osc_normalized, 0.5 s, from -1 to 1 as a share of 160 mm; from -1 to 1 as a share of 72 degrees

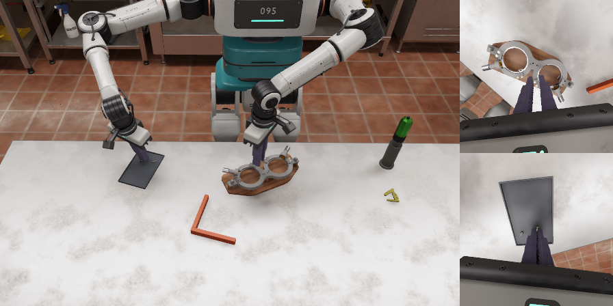R 388 -406 19, -17 12 -98, -55 -84 -1, 2. L 465 -32 89, -2 -1 -100, 84 -55 -1, 14. Base. Camera 1245 -138 984, -67 2 -74, 2 100 0

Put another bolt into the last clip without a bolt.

[0.149, 0.284, 0.176, 0.151, -0.068, 0.219, 1.00, 0.483, 0.064, 0.142, 0.009, -0.013, 0.375, 0.78, 0.000, 0.000, 0.000]
